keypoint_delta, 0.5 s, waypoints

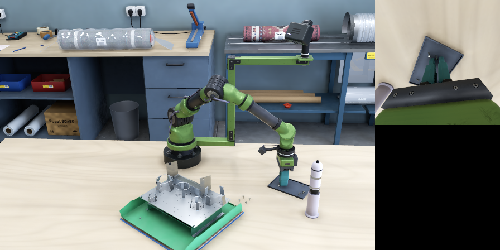R 345 888 1340, 0 100 0, 4 0 100, 11. Camera 907, -2 42 91, 100 4 0

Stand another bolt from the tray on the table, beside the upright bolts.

R500502500500500501500500501
